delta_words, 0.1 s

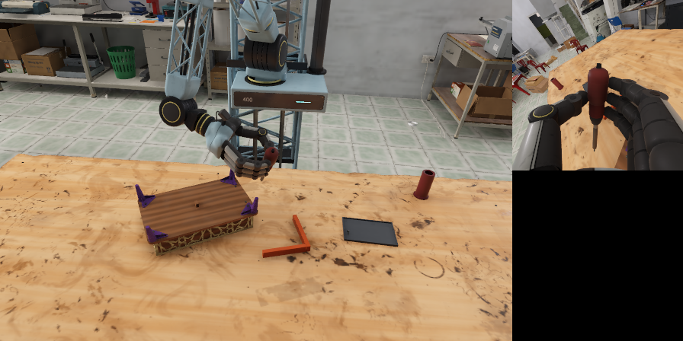R 34 480 768, 87 33 -37, -49 41 -77, 28, tips 0 -27 176, 30 24 178, 0 24 178, -30 22 178. Camera 702, 1 56 83, 100 -2 0

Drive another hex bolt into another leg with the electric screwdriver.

R left 39 up 11 away 38 tipnear 10 cw 1 tipright 3 close 15t500523491i500485495m500488496r500491497
